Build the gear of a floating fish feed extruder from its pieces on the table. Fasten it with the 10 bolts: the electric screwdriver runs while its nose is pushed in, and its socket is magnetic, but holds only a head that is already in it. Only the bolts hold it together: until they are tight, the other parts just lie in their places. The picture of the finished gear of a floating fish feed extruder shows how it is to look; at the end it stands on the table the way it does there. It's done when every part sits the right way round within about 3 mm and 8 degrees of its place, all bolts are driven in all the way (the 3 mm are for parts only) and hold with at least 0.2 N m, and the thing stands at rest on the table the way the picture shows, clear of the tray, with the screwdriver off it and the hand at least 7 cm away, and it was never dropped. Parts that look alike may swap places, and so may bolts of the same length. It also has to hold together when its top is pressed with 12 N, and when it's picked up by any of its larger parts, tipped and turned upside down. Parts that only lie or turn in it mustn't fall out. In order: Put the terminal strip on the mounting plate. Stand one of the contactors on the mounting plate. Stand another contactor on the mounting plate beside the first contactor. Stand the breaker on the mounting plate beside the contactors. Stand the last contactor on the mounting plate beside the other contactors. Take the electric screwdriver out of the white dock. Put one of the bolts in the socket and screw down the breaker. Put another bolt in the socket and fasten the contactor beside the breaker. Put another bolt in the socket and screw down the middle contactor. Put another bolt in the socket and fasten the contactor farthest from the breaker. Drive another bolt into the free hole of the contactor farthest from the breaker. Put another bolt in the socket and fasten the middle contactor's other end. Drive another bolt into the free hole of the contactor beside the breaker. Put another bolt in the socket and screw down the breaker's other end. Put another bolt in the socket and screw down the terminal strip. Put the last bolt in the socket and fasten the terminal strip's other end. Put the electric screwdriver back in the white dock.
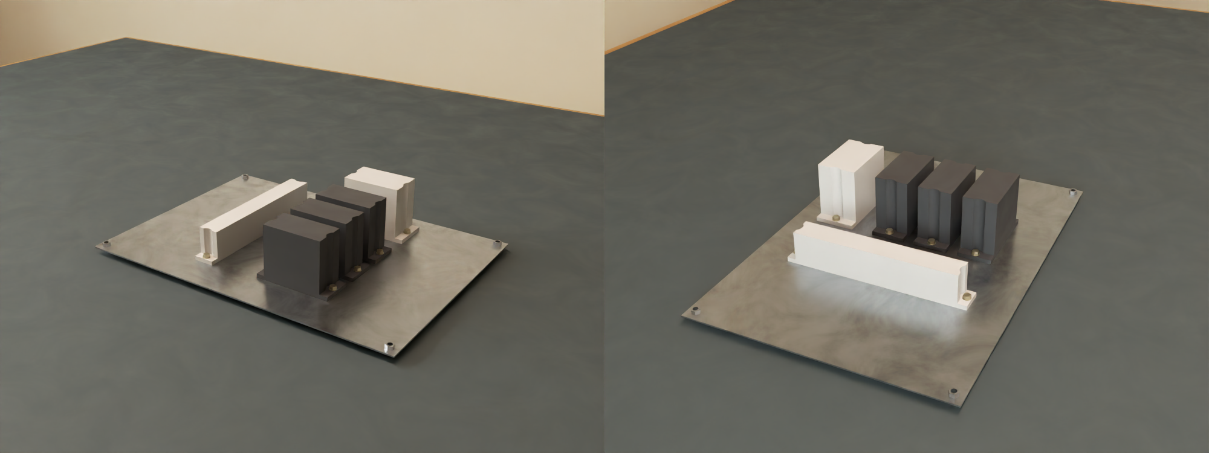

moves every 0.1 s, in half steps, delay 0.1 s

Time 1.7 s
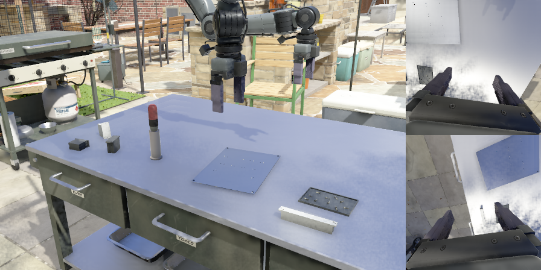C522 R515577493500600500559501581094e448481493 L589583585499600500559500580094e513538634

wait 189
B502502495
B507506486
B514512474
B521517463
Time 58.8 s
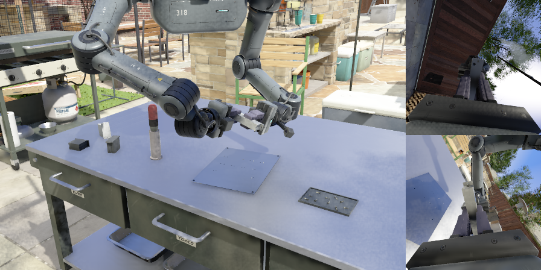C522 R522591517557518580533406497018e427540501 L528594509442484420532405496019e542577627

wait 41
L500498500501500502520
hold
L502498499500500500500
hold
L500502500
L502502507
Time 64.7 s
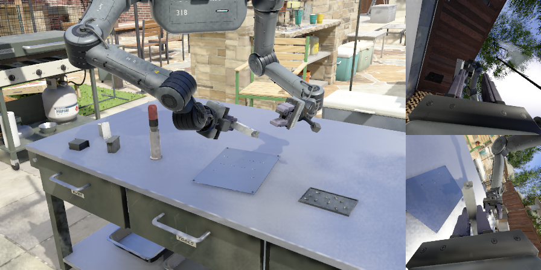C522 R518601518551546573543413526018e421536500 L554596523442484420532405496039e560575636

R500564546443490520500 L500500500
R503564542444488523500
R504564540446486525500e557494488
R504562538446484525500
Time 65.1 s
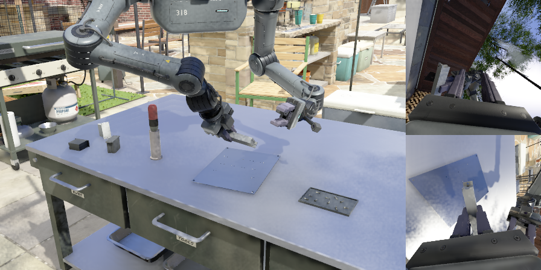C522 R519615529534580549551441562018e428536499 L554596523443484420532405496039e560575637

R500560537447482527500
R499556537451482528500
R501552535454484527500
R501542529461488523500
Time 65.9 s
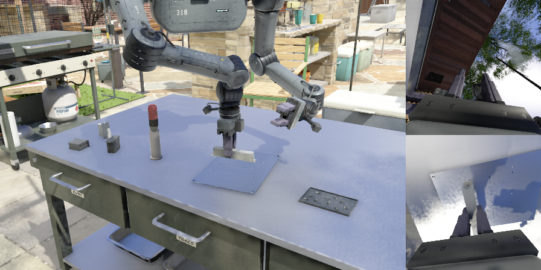C522 R519634541500600500544500590018e462540504 L554596523443484420532405496039e560575636

hold
hold
hold
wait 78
R500504500
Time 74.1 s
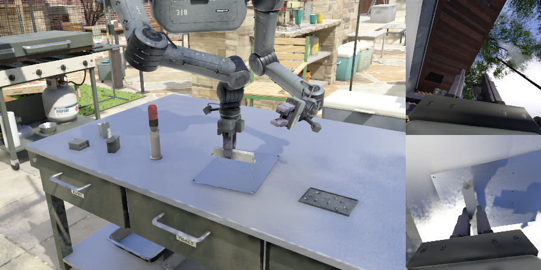C522 R519634541500600500544500590018e462540504 L554596523443484420532405496039e560575637

R502514501498498499500
R501524502
R501536502501500498500e502512507
R499542502
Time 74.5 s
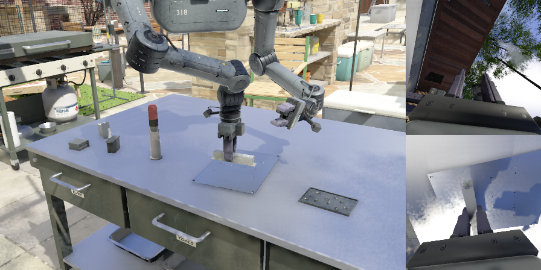C522 R519639542500600500544500590018e462542506 L554596523443484420532405496039e560575637

R498536499
R498528499
R500520500
R500514500
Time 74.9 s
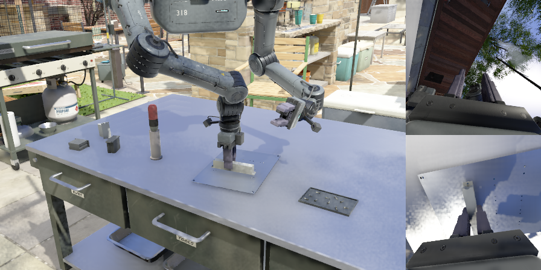C522 R519646542500600500544500590018e462545508 L554596523443484420532405496039e559575637

hold
hold
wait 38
R500502500
R501506498
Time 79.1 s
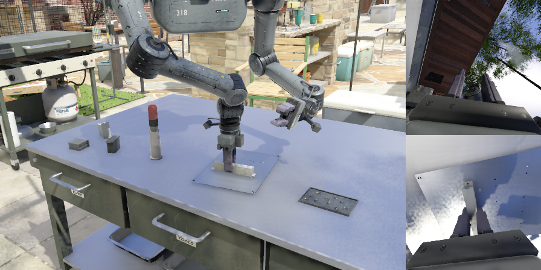C522 R519647542500600500544500590018e462545508 L554596523443484420532405496039e560575637

R500506500
R500506500
R500506500
R499506502
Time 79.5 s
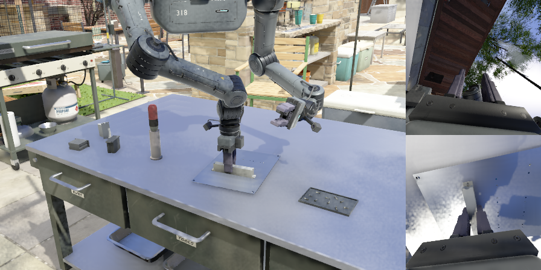C522 R519648541500600499544500590018e462546508 L554596523443484420532405496039e560575637

R501504502
R501508502
R499510502
R502500501500500500500
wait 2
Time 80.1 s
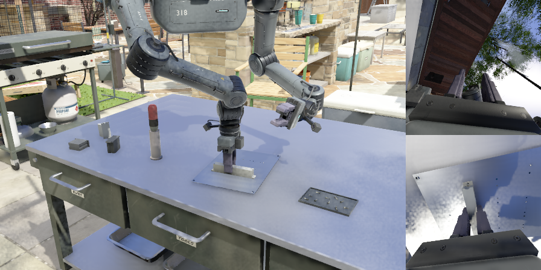C522 R519648541500600499544501590018e462546508 L554596523443484420532405496039e560575637

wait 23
R501500502
R501500502502500501516
hold
hold
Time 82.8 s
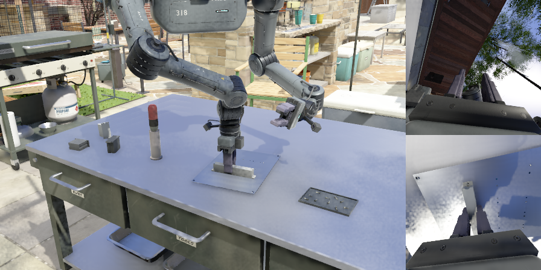C522 R519648541500600500544500590024e462546508 L554596523443484420532405496039e560575637

hold
hold
R499490498
R498478499
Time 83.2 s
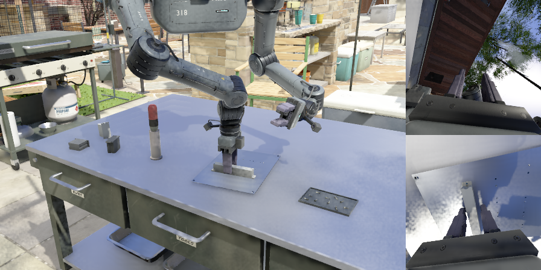C522 R519648542500600500544500590034e462546508 L554596523443484420532405496039e560575637

R498464499
R499450502
R500446500
R499450496
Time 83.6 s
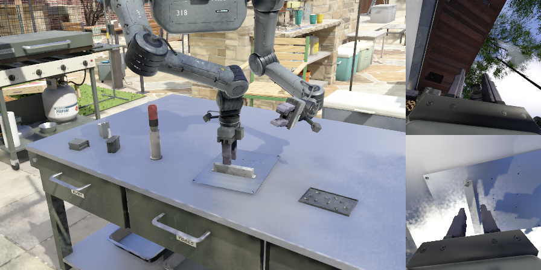C522 R519637542500600500544500590034e461542505 L554596523443484420532405496039e560575637

R499460498e508470486
R500470500
R500482500
R500494500e507490498
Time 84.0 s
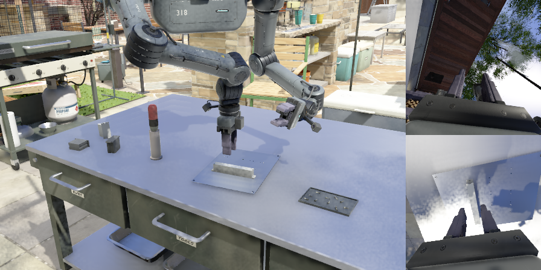C522 R519630541500600500544500590034e462537503 L554596523443484420532405496039e560575637

hold
hold
hold
hold
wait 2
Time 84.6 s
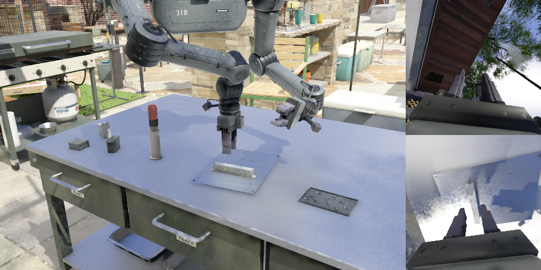C522 R519631541500600500544500590034e462536503 L554596523443484420532405496039e560575637

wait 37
B501499495
B502498483
B504497470
B506496457
B508495446
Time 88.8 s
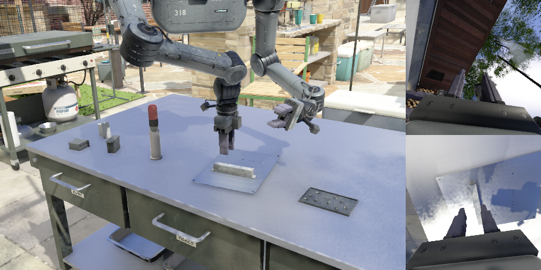C522 R514631539500600500550500587034e454536504 L548596518437484424532405494039e562575629

B509494438
B510493432
B510492429
B510492428
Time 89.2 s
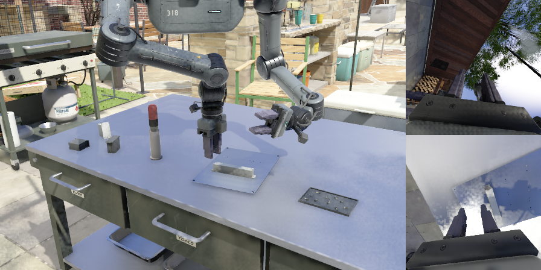C522 R500631531500600500566500575034e433536510 L529596505423484438530405488039e565575610

B510493430
B509493434
B508494441
B507495450
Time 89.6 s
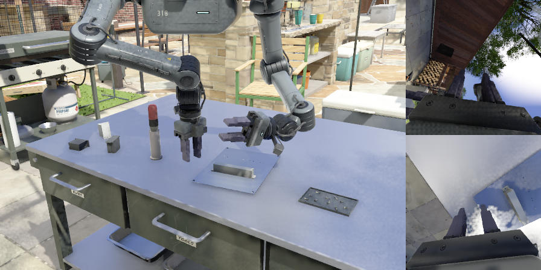C522 R484631527500600500580500559034e414536520 L506596495412484455527405482039e564575591

B505496462
B503497475
B502499488
hold
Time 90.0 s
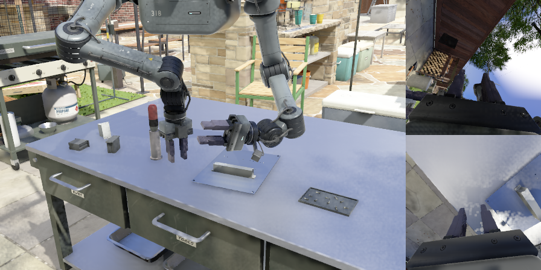C522 R475631527500600500586500551034e407536526 L494596493408484465525405479039e562575584

hold
hold
hold
hold
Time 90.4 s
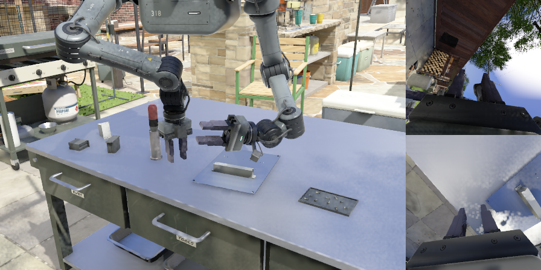C522 R476631527500600500586500551034e407536526 L495596492408484465525405479039e562575584

hold
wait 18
L500500500500500500505
L509502496504500499500
L524504488511498499500
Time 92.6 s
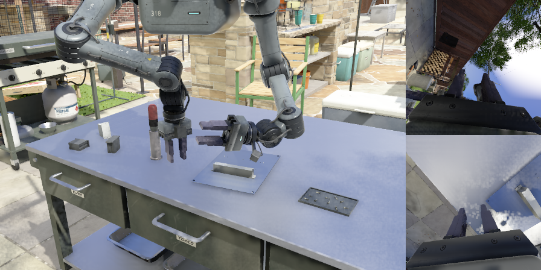C522 R475631527500600500586500551034e407536526 L495596492408484465525406478039e562575584

L543510476518496496500
L561514466527496493509
L575516458535494493500
L583518454537490493504e525498484
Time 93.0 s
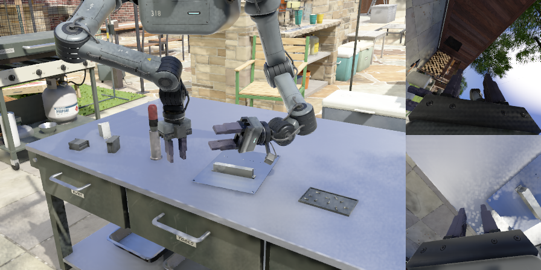C522 R475631527500600500586500551034e407536526 L508599485409496459522411460048e567574582

L585516454537490493500
L582514455537488493505
L584512456537486493500
L584514456536484495504
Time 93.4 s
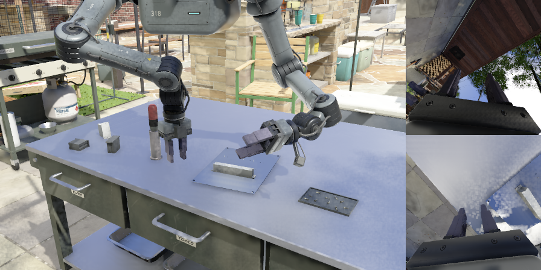C522 R475631527500600500586500551034e407536526 L527602475413513453522425438057e574573578

L588518457536484495500
L590522458535484495504
L592522456534482497500
L590522456534480497504
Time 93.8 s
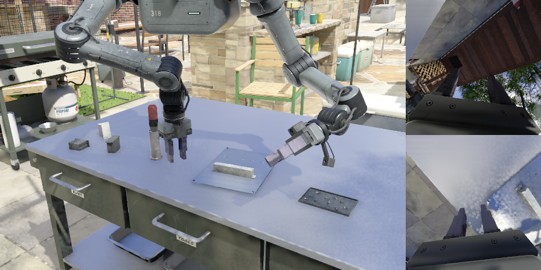C522 R476631527500600500586500551034e407536526 L547606465420530448529443423065e583570570

L588520455534478497500
L584520456532476496504e547472469
L584520458532476496500
L587518459532476496504
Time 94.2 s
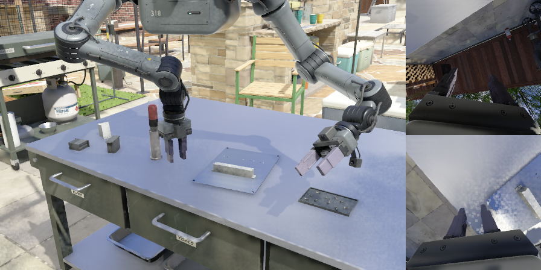C522 R476631527500600500586500551034e407536526 L566611455430546444542463417073e593565563

L588518455530474497500
L589518453528472497504
L590520456528472497500
L593520460528472497504
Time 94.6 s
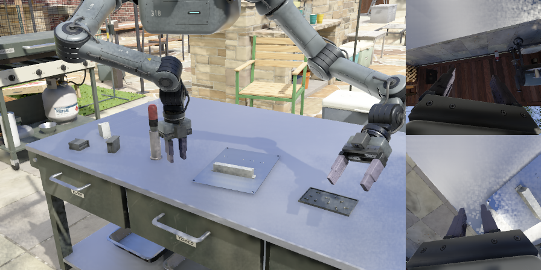C522 R475631527500600500586500551034e407536526 L586615445443559443559481421081e599560551

L593518460526470496500
L589518459526468496504
L587518459524468496500
L588514457522468495504
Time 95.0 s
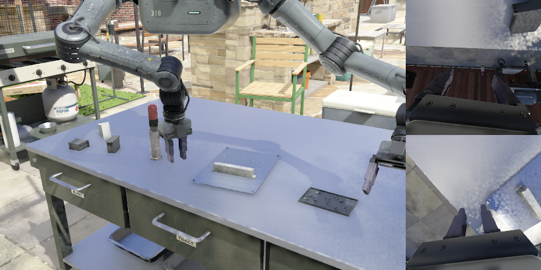C522 R475631527500600500586500551034e407536526 L607619436458571444576494435089e604553539

L585514458522468495500
L581512459518470496500
L566508468513474497500
L545506479509482496500
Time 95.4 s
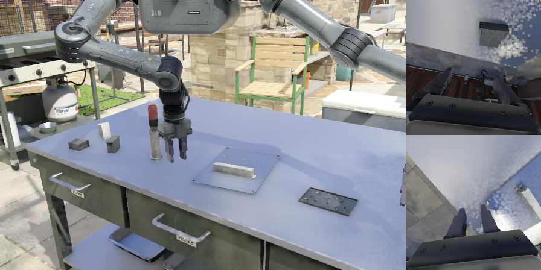C522 R476631527500600500586500551034e407536526 L624621427471579446588500453093e605545524

L525506490507490498500
L509502496
hold
hold
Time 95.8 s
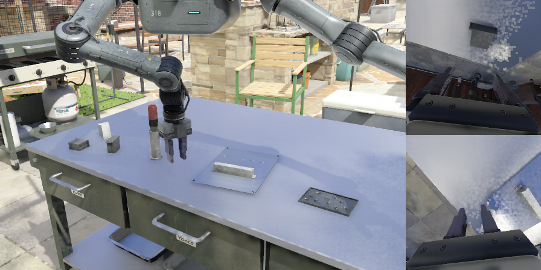C522 R475631527500600500586500551034e407536526 L627622426474581448590501457093e605543520

hold
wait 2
L500502500
R500498500 L500506500e498510501
L500510500
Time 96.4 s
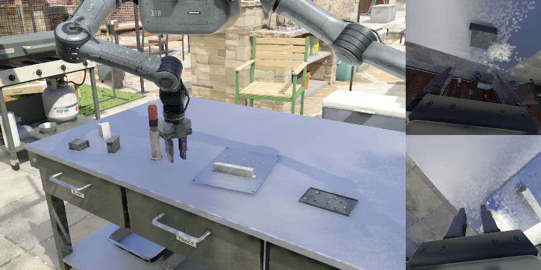C522 R476630527500600500586500551034e407537526 L627622426474581447590501457093e605544520

Re499508496 L500518500e499522502
L501524498e501530504
L499532502e501536504
Re498516493 L500534500e499534502
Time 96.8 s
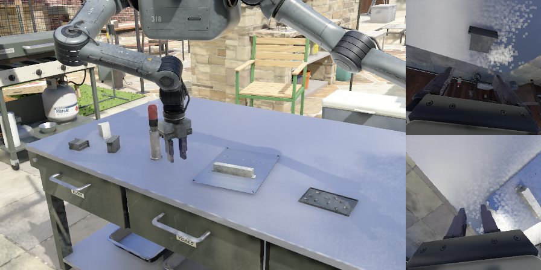C522 R475630527500600500586500551034e406539524 L627628426474581448590501457093e605550520

Re498518493 L500538500e498536499
Re498518493 L501536498e500538500
Re500518494 L500536500e499538502
R500500500 L500534500e499534502
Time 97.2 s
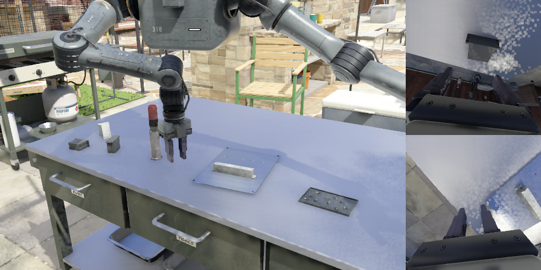C522 R475630527500600500586500550034e406543523 L627636426474581448590501457093e605558520

L500530500e499530502
L502524501
R500502500 L502516501e499516502
L501508498
